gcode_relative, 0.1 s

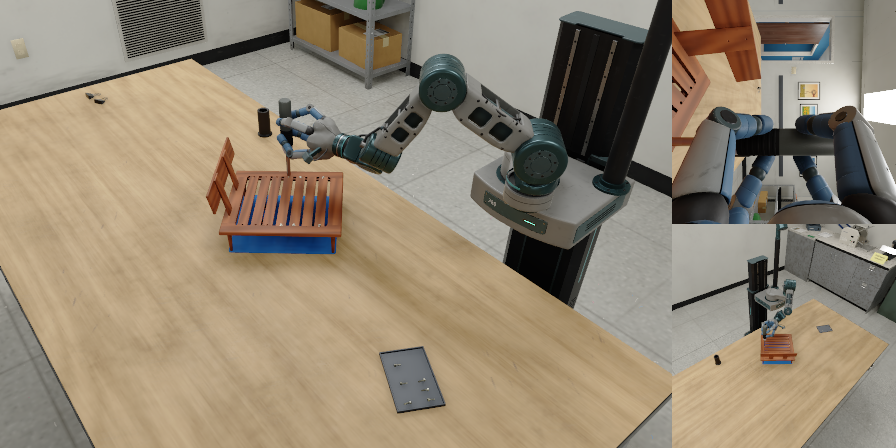R 459 -477 992, 25 -97 0, -68 -18 71, 42, tips 0 -31 157, 32 0 156, 0 30 156, -30 0 156. Base. Camera 1289 658 1746, -52 -60 -61, -75 66 0

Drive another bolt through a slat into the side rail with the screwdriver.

G91 G1 X-0.2 Y-0.1 Z-0.6 A0.0 B0.0 C0.0 S27.0
